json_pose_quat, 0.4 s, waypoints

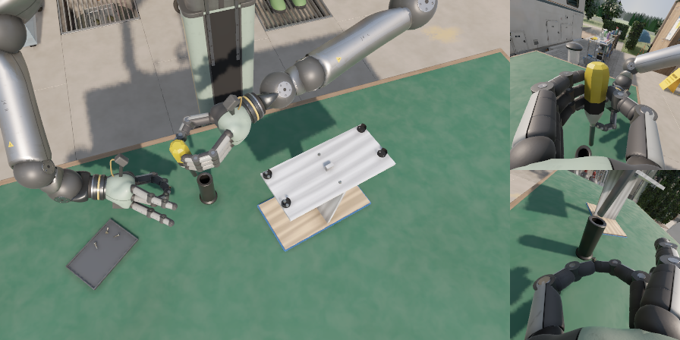R 434 -286 838, 22 93 -29, 90 -8 42, 0, tips 0 -8 128, 23 88 140, 0 5 130, -23 93 138. L 461 -228 1026, 29 -95 -13, -94 -30 13, 27, tips 0 24 144, 23 -21 146, 0 -21 147, -23 -20 147. Base. Camera 863 -233 1634, -46 18 -87, 33 94 2
{"right": {"position": [0.434, -0.286, 0.838], "rotation": [0.255, -0.500, -0.628, -0.539], "gripper": 0.000, "thumb": [0.000, -0.008, 0.128], "index": [0.023, 0.088, 0.140], "middle": [0.000, 0.005, 0.130], "ring": [-0.023, 0.093, 0.138]}, "left": {"position": [0.461, -0.228, 1.026], "rotation": [0.428, 0.633, -0.406, 0.501], "gripper": 0.027, "thumb": [0.000, 0.024, 0.144], "index": [0.023, -0.021, 0.146], "middle": [0.000, -0.021, 0.147], "ring": [-0.023, -0.020, 0.147]}, "base": [0.000, 0.000, 0.000]}

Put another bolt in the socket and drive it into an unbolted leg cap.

{"right": {"position": [0.427, -0.262, 0.846], "rotation": [0.320, -0.563, -0.488, -0.586], "thumb": [0.000, -0.005, 0.126], "middle": [0.000, 0.002, 0.129], "ring": [-0.023, 0.094, 0.136]}, "left": {"position": [0.460, -0.228, 1.027], "gripper": 0.012, "thumb": [0.000, -0.001, 0.134], "index": [0.023, -0.007, 0.142], "middle": [0.000, -0.008, 0.142], "ring": [-0.023, -0.006, 0.142]}}
